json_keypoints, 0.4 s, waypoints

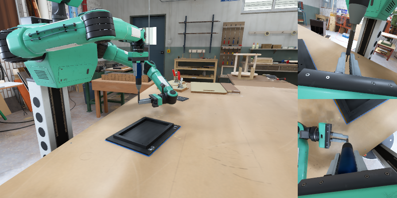R 406 201 251, 0 0 -100, -42 -91 0, 35. L 413 207 79, -71 -71 -6, -71 71 0, 11. Base. Camera 913 -687 391, -43 86 -28, 90 44 0
{"right": {"points": [406.4, 200.7, 370.6, 417.9, 225.5, 250.6, 394.9, 175.9, 250.6]}, "left": {"points": [497.3, 291.8, 85.7, 401.7, 217.9, 79.1, 423.4, 196.2, 79.1]}, "base": [0.0, 0.0, 0.000]}

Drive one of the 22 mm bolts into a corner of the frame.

{"right": {"points": [406.0, 199.7, 372.7, 410.3, 208.5, 252.7, 401.8, 190.2, 252.7]}, "left": {"points": [509.8, 308.4, 87.4, 414.5, 234.1, 81.1, 435.6, 213.1, 81.1]}}
